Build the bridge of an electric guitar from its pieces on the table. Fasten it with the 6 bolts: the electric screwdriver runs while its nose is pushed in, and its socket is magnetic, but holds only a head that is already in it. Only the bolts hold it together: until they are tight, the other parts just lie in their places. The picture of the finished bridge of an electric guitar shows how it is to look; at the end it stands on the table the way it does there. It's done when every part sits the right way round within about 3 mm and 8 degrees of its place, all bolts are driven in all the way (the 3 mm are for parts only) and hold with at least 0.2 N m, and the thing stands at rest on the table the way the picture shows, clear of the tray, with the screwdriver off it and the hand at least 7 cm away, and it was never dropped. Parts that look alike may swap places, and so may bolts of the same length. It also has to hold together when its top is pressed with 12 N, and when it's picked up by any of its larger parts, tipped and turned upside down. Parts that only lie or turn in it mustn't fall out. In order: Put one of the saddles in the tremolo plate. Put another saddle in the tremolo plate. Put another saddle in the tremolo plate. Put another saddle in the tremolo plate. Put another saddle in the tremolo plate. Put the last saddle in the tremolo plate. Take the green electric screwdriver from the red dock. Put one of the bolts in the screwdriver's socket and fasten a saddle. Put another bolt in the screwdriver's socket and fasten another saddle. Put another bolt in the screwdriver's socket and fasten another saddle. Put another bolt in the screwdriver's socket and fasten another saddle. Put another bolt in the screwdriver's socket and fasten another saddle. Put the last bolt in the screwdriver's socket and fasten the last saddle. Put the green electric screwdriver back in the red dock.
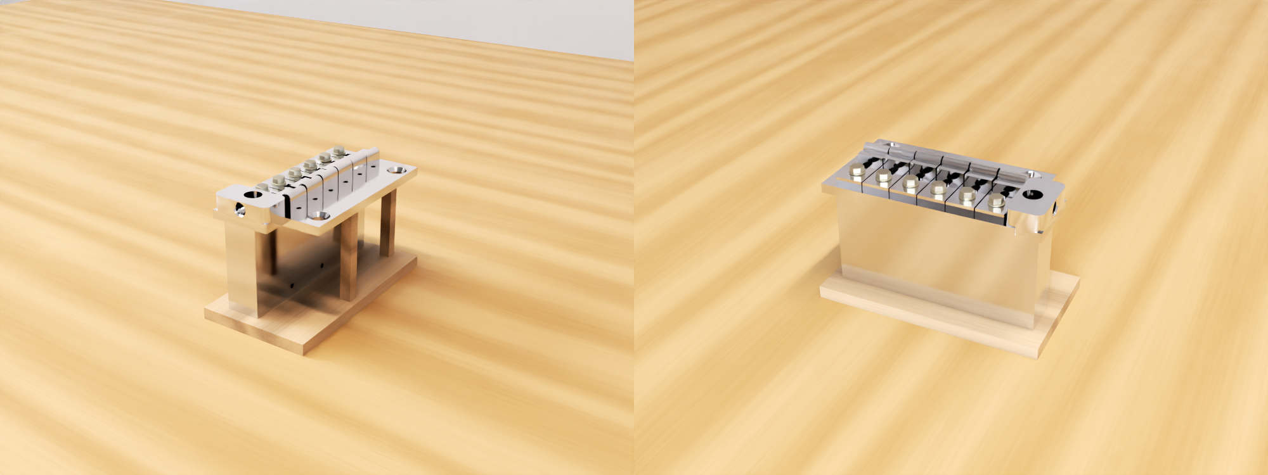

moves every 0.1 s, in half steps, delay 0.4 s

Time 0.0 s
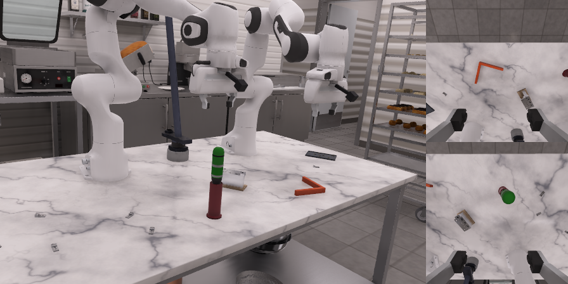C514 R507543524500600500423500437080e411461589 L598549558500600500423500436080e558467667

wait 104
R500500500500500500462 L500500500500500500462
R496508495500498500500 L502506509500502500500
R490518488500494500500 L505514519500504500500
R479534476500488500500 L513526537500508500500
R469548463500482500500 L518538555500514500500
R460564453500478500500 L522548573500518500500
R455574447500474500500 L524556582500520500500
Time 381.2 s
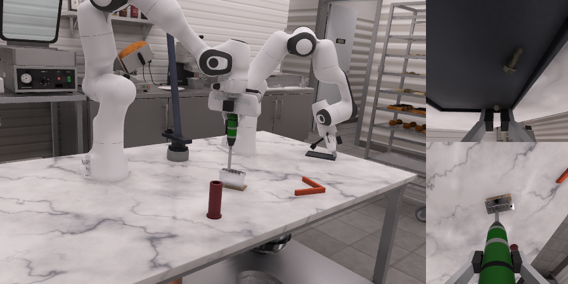C514 R522566574500600500584500446035e415462568 L666624703538591487533500595009e600485673

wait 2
Re499502493
R500500500
hold
R499502498
hold
R500500500
hold
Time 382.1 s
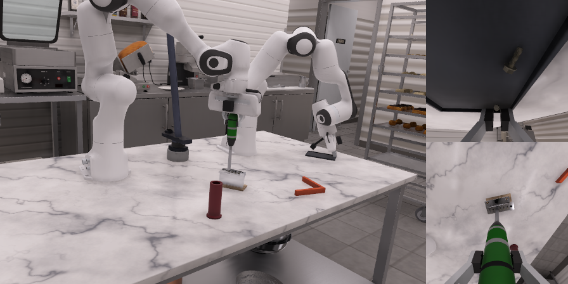C514 R522566574500600500584500446035e415462568 L666624703538591487533500595009e600485673

R500500500
R502500499
hold
hold
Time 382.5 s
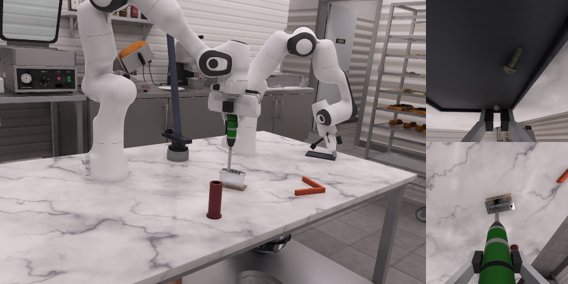C514 R522567573500600500584500446035e415462568 L666624703538591487533500595009e600485673

R500500500
L500500500500500500491
hold
hold
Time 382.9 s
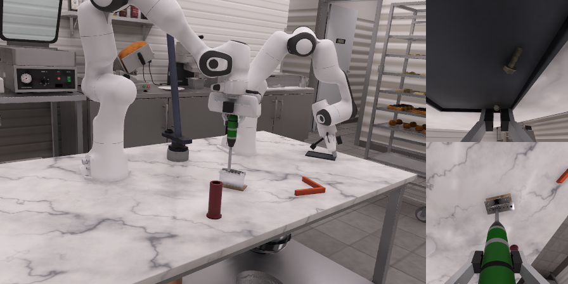C514 R522567573500600500584500446035e416462568 L666624703538591487533500595009e600485673

hold
hold
hold
hold
hold
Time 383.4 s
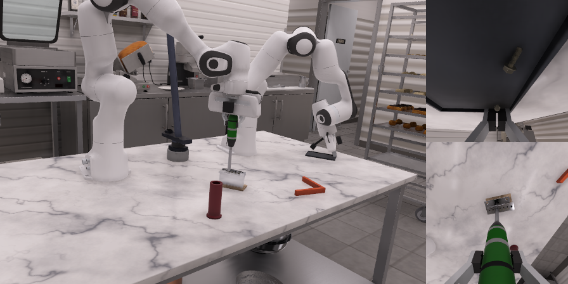C514 R522567573500600500584500446035e416462568 L666624703538591487533500595002e600485673

hold
hold
hold
hold
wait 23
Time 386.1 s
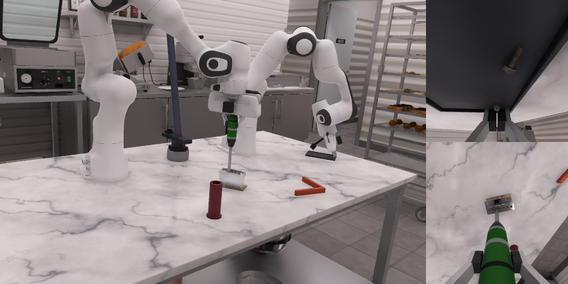C514 R522567573500600500584500446035e416462568 L666624703538591487533500595002e600485673

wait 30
R500502500 L500494500
R500504500 L500482500
R500508500 L499468498502504499500
R500510500 L494460492503510500500
R498512501 L490460485504516499500
R498512501 L483466477509524498500
R500512500 L480476473510532497500
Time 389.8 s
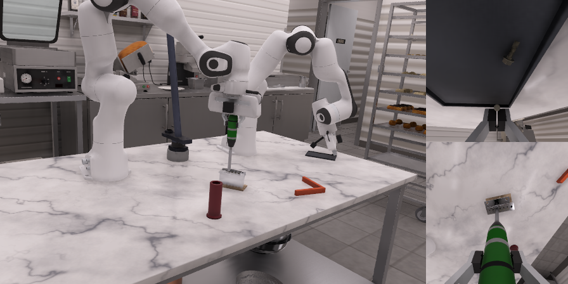C514 R522567573500600501584500446035e416462568 L666621703539591487533500594002e599484674

R500514500 L477484467512536498500
L477492467510534499500
R497514500 L476494465512536498500
L476496468512536498500
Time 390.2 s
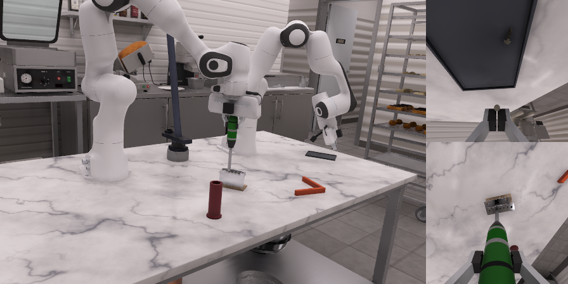C514 R522568573500600500584500446035e417462569 L663613699538591485547495588002e592477677

R497514500 L476496465510536497500
L476496468510536497500
L477498470512536498500
L477498470512536498500
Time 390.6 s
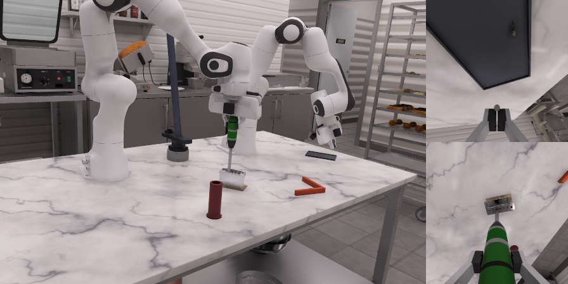C514 R522568573499600500584501446035e417462569 L658611692535592483569487571002e586474677

L476498468512534498500
L474496467512534498500
L474496467510536499500
L472496466510536499500
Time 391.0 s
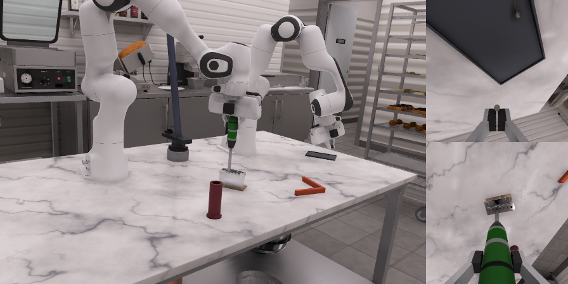C514 R522569573500600500584501446035e417462569 L653610685532593482585480549002e583472676

R497514500 L474498467510536497500
L476496465510536497500
L477496470512536498500
R498514501 L477496467512536498500
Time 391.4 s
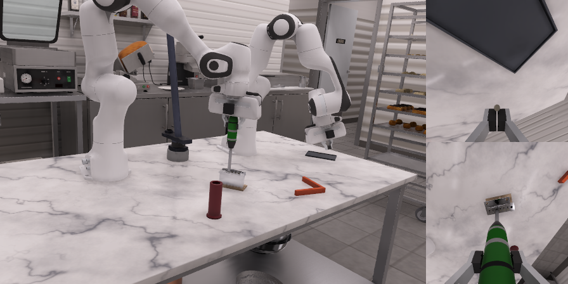C514 R522569573500600500584501446035e417462569 L647609677528594481595475519002e578470675

L477498467510536497500
L476498465509536495500
L475496464507536496500
R497514500 L475496464509536498500
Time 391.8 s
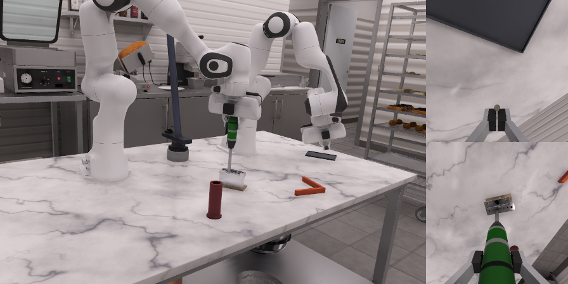C514 R522569573500600500584501446035e417462570 L642608670525595482596473490002e574469675

L474498467509536498500
R497514500 L474498467507536496500
L474496467506536495500
R497514500 L473498465505538496500
